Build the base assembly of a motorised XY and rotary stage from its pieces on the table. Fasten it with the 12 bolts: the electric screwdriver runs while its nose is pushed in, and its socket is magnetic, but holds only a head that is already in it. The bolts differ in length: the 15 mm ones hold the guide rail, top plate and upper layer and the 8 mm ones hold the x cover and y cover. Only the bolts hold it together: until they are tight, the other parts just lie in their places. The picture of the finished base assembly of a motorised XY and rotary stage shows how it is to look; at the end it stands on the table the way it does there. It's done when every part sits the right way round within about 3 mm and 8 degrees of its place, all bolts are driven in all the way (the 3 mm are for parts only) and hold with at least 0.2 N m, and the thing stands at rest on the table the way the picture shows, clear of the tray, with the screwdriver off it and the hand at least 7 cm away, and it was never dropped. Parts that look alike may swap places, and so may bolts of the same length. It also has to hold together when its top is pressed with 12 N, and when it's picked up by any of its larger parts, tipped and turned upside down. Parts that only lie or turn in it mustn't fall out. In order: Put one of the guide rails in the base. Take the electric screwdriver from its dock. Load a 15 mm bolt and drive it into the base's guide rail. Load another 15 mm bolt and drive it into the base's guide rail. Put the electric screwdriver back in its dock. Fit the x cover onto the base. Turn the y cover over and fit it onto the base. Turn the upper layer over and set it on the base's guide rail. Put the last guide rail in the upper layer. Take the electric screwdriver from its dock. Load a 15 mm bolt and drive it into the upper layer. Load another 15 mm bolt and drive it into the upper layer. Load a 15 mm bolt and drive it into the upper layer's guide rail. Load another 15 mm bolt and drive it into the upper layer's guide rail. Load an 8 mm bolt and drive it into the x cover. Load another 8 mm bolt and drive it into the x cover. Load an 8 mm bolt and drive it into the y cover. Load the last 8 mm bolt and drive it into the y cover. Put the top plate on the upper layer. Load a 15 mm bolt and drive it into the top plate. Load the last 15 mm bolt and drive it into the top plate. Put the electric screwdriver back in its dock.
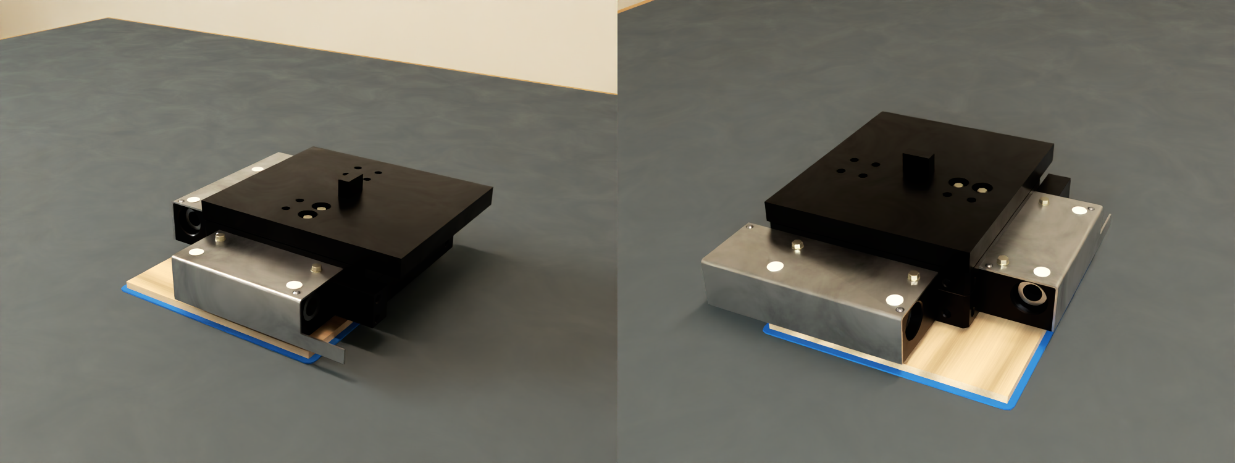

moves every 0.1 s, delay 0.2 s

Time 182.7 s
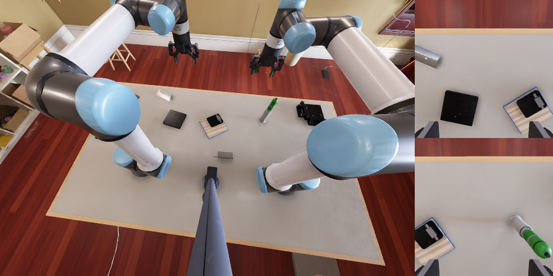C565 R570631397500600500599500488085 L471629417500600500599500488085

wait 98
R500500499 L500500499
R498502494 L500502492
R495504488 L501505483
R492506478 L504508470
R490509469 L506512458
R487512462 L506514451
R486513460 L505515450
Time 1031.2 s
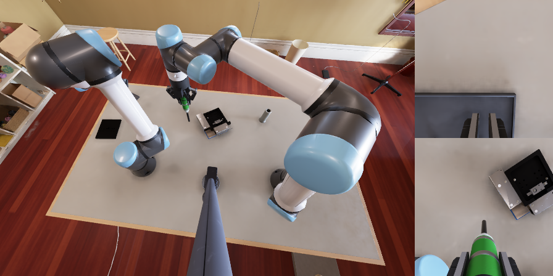C565 R473635356501600501599499488031 L348702434500600500550500586010

hold
hold
hold
hold
hold
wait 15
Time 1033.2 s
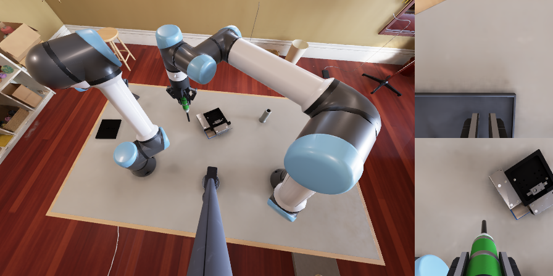C565 R473635356501600501599499488031 L348702434500600500550500586010

hold
hold
hold
hold
hold
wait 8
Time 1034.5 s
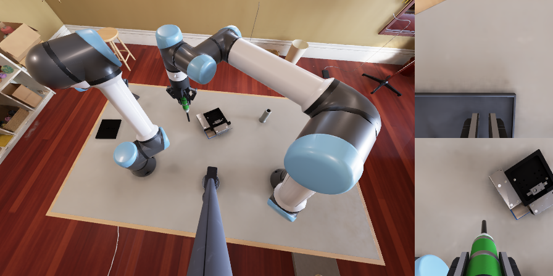C565 R473635356501600501599499488031 L348702434500600500550500586010

hold
hold
hold
hold
hold
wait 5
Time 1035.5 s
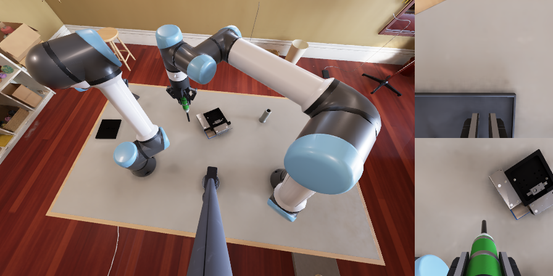C565 R473635356501600501599499488031 L348702434500600500550500586010

hold
hold
hold
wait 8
R505500501
R512503502
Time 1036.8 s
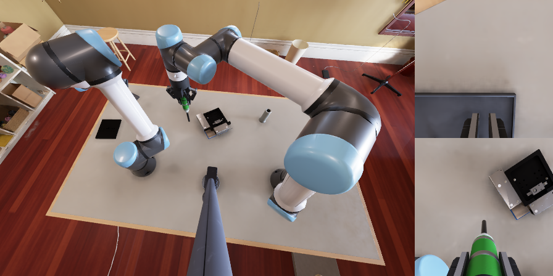C565 R473635356501600501599499488031 L348702434500600500550500586010

R524507503
R537510505
R545513507501500500500
R549516507
R548516507
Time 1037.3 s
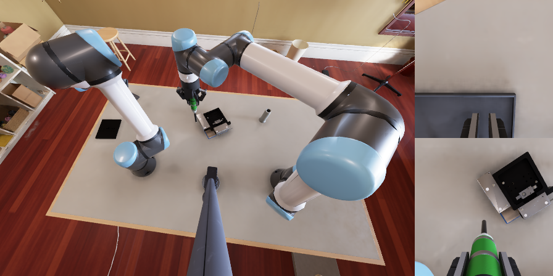C565 R486639359501600501599500488031 L348702434501600500550500586010

R548516509501500500500
R548516509
R548516507
R545515505
R542514505
